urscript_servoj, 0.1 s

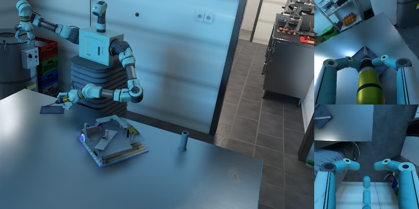R joints 123 69 -89 114 -126 149 -80, 356 -369 348, 0 0 -100, -34 -94 0, 36, tips 0 -26 133, 23 13 133, -22 13 133. L joints 46 47 -72 119 -124 34 -104, 445 21 70, 29 -83 -48, -94 -34 4, 28, tips 0 22 132, 16 -12 131, -23 -8 132. Torso joints 313. Base. Camera 1734 1353 1025, -80 -39 -46, -49 86 11
servoj([2.1459, 1.2052, -1.5553, 1.9967, -2.1933, 2.6031, -1.4033]) # right
rq_move(190) # right
set_thumb([0.000, -0.026, 0.133]) # right
set_index([0.023, 0.013, 0.133]) # right
set_middle([-0.022, 0.013, 0.133]) # right
servoj([0.8112, 0.8162, -1.2514, 2.0738, -2.1615, 0.5915, -1.8194]) # left
rq_move(204) # left
set_thumb([0.000, 0.022, 0.132]) # left
set_index([0.016, -0.012, 0.131]) # left
set_middle([-0.023, -0.008, 0.132]) # left
set_torso([0.313])
set_base([0.000, 0.000, 0.0000])

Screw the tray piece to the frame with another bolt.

servoj([2.1460, 1.2060, -1.5559, 1.9960, -2.1935, 2.6028, -1.4045]) # right
set_index([0.023, 0.014, 0.133]) # right
servoj([0.8624, 0.8174, -1.3129, 2.0790, -2.1938, 0.5784, -1.9685]) # left
rq_move(231) # left
set_thumb([0.000, 0.006, 0.121]) # left
set_index([-0.004, 0.002, 0.114]) # left
set_middle([0.001, 0.001, 0.115]) # left
set_base([0.000, 0.000, 0.0002])
